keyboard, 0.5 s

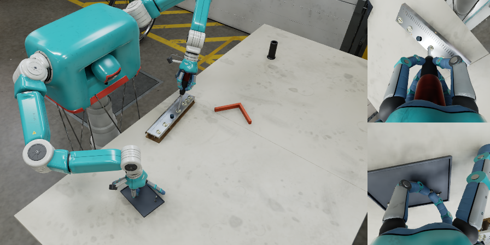R -167 1089 749, 3 99 11, 21 -11 97, 2, tips 0 -7 110, 97 0 108, 0 8 111, -96 0 108. L 3 943 1188, -23 90 -37, -78 5 62, 23, tips 0 19 121, 18 0 122, 0 -17 121, -18 0 121. Base. Camera 1091, 0 70 71, 100 0 0

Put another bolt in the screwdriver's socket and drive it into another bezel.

R> a11 s3 k6 q16 j1 z8 thumb 0 -2 1 L> d2 r20 w5 x15 ring 1 0 0
